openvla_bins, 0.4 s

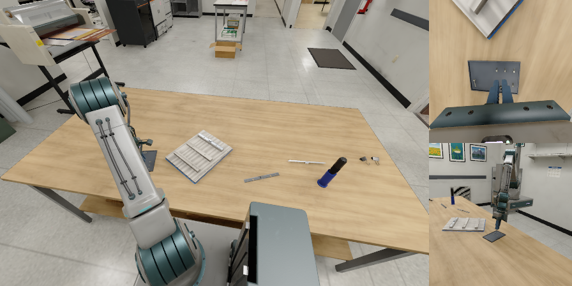R -380 85 918, 4 56 83, 16 81 -56, 6. Base. Head -80 47. Camera 786, 0 -68 -73

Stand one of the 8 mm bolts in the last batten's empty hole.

142 115 125 172 153 40 1 128 128 128 128 128
